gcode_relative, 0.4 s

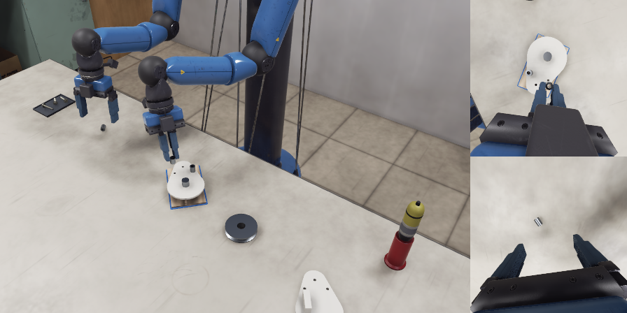R 527 -174 80, 9 4 -100, -34 94 0, 94. L 534 127 82, 16 30 -94, 88 -48 0, 14. Base. Camera 1134 788 818, -61 -46 -65, -60 80 0

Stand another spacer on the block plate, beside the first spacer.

T2 G91 G1 X1.8 Y3.4 Z-12.4 A1.8 B-0.8 C-0.7 S0.4
